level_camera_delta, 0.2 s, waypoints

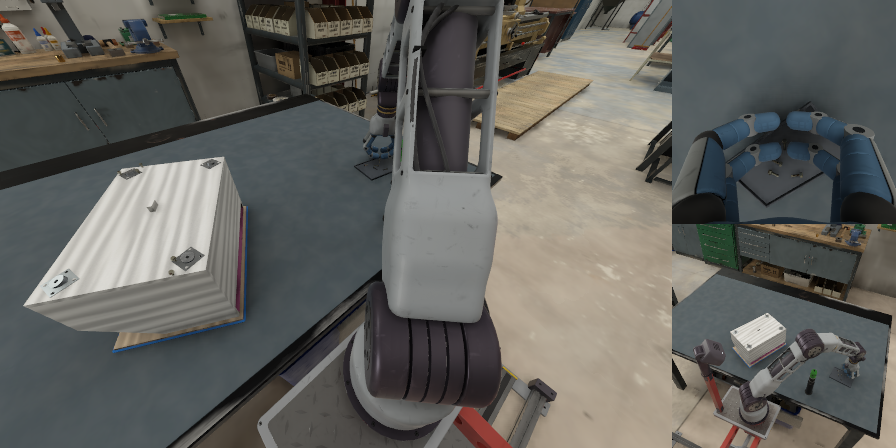R 152 413 738, 0 99 11, 100 0 -7, 6, tips 18 -11 130, 18 11 131, -18 11 131, -18 -11 130. Base. Camera 429, 0 72 70, 100 0 0

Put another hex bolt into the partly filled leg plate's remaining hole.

R500507500500501500501t500500500i500500500m500500500r500500500 B500500500
